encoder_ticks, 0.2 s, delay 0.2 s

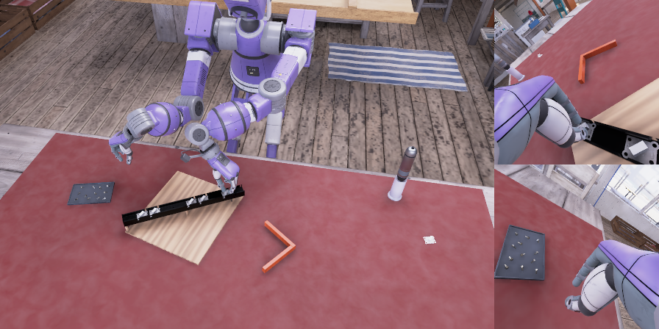R joints 81 -2 15 74 -55 -113 70, 577 -361 95, 0 0 -100, -25 -97 0, 9, tips 15 30 124, 15 63 125, 6 44 74, -10 40 66. L joints 112 -6 -91 46 52 -106 126, 624 24 71, 2 1 -100, -25 -97 -2, 1, tips 17 -36 124, 16 -59 125, 7 -44 64, -10 -42 57. Torso joints 350. Base. Camera 1505 278 1082, -70 -15 -70, -20 98 -1
2964,2029,2214,2886,1424,764,2841,9,15,30,124,15,63,125,6,44,74,-10,40,66,3325,1983,1013,2574,2644,841,3478,1,17,-36,124,16,-59,125,7,-44,64,-10,-42,57,350,0,0,2048

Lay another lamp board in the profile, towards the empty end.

2962,2029,2215,2885,1425,766,2843,9,15,30,124,15,63,126,6,43,74,-10,40,65,3341,1992,996,2594,2671,836,3488,11,15,-28,125,15,-65,126,6,-44,70,-10,-41,62,351,0,0,2048
